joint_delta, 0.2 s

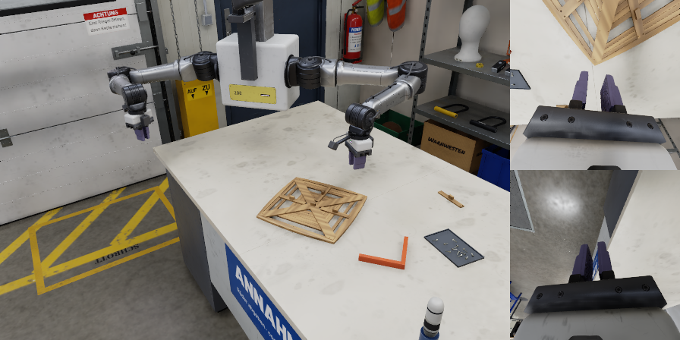R joints 72 71 -69 125 -93 96 -23, 409 -339 199, 0 0 -100, -97 25 0, 13. L joints 78 95 -85 124 88 -84 -25, 335 482 167, -1 -1 -100, -81 -59 1, 24. Torso joints 276. Base. Camera 1607 679 896, -78 -36 -51, -38 92 -6

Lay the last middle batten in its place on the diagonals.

R509501493500503500500500 L496543478461494529309500 T498 B500500500
